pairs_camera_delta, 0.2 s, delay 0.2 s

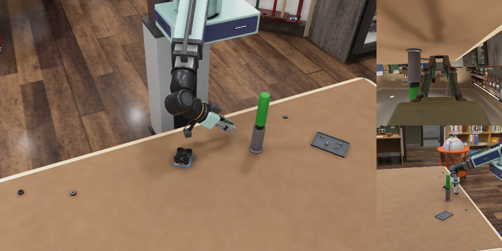R 143 3 1258, 74 32 59, -29 -64 72, 16. Base. Camera 879, 0 -75 -66

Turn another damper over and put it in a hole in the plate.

position x=-27 y=+34 z=-41 rotation rx=-5.4 ry=-11.4 rz=+15.1 grip=-5
